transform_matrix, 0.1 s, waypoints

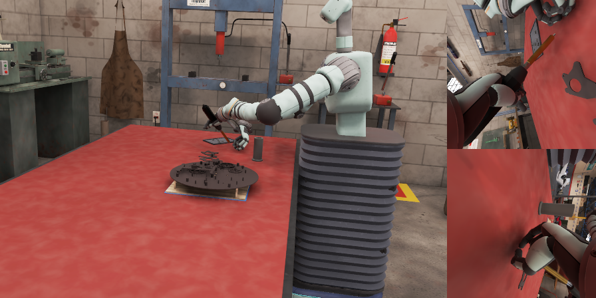R 479 -71 6, 58 30 -76, -56 82 -11, 0, tips 16 30 90, 16 48 91, 5 37 52. L 595 34 115, 74 1 -67, -15 98 -15, 0, tips 15 -58 96, 17 -62 105, 4 -32 101. Base. Camera 215 1853 501, 16 -96 -25, -98 -17 5
right matrix: -0.586 -0.565 0.581 0.479 -0.492 0.818 0.298 -0.071 -0.643 -0.111 -0.757 0.006; gripper: 0.000; thumb: 0.016 0.030 0.090; index: 0.016 0.048 0.091; middle: 0.005 0.037 0.052
left matrix: -0.651 -0.151 0.744 0.595 -0.214 0.977 0.011 0.034 -0.728 -0.152 -0.668 0.115; gripper: 0.000; thumb: 0.015 -0.058 0.096; index: 0.017 -0.062 0.105; middle: 0.004 -0.032 0.101
base: 0.000 0.000 0.000

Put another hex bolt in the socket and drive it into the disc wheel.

right matrix: -0.671 -0.449 0.590 0.480 -0.393 0.890 0.230 -0.072 -0.629 -0.078 -0.774 0.021; thumb: 0.016 0.031 0.089; middle: 0.005 0.036 0.056
left matrix: -0.623 -0.190 0.758 0.594 -0.203 0.976 0.078 0.067 -0.755 -0.105 -0.647 0.136; thumb: 0.019 -0.080 0.078; index: 0.017 -0.054 0.104; middle: 0.005 -0.026 0.098
